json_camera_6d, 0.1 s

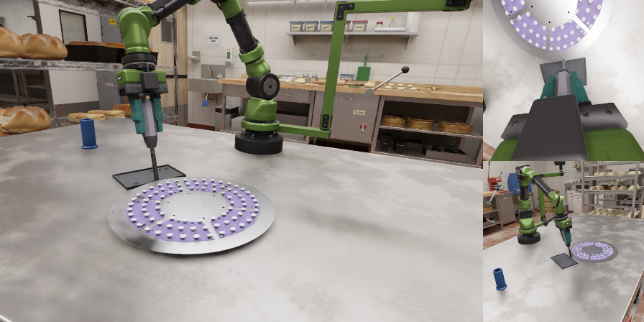R -208 -75 644, 10 98 16, -73 18 -66, 30. Camera 263, 5 -95 -30
{"arm": {"position": [-0.208, -0.075, 0.644], "rotation": [0.672, 0.050, -0.739, -0.734, 0.180, -0.655], "gripper": 0.030}}

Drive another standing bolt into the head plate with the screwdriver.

{"arm": {"position": [-0.207, -0.075, 0.644], "rotation": [0.673, 0.055, -0.738, -0.734, 0.172, -0.657], "gripper": 0.000}}
